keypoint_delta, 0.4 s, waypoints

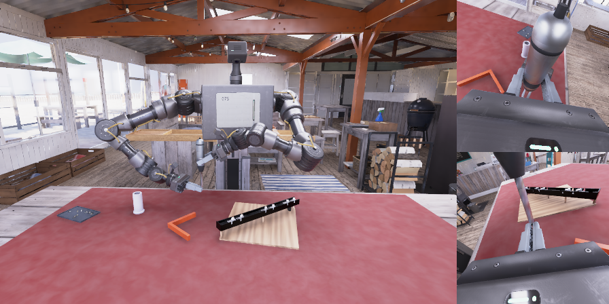R -132 437 1070, 95 24 -22, -23 0 -97, 3. L -124 305 1067, -88 48 -2, -2 0 100, 35. Base. Camera 527, 0 24 97, 100 0 0

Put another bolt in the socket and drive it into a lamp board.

R500498500500500504498500495 L501499501500500464498500534 B500500500
